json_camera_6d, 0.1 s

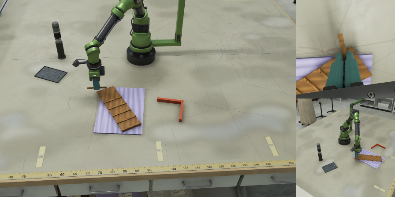R -256 -61 1542, -3 73 68, -8 -68 73, 7. Camera 1079, 2 -73 -68
{"arm": {"position": [-0.256, -0.061, 1.542], "rotation": [-0.996, 0.037, -0.078, -0.082, -0.680, 0.728], "gripper": 0.007}}

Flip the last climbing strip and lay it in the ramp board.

{"arm": {"position": [-0.215, -0.054, 1.545], "rotation": [-0.928, 0.236, -0.287, -0.371, -0.639, 0.674], "gripper": 0.000}}
